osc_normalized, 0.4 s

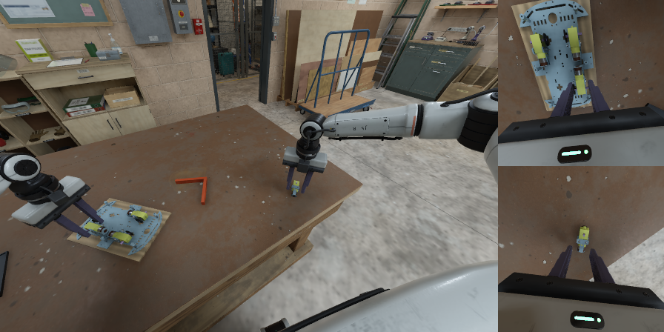R 483 -322 53, 0 0 -100, -60 -80 0, 44. L 545 371 45, 0 -1 -100, -85 52 0, 36. Base. Head -18 43. Camera 149 -25 545, 70 -23 -68, -31 -95 0

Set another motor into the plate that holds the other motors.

[-0.001, -0.001, -0.023, 0.000, 0.005, -0.014, 0.31, 0.001, 0.004, -0.031, 0.000, 0.000, 0.000, 1.00, 0.000, 0.000, 0.000, 0.000, 0.000]
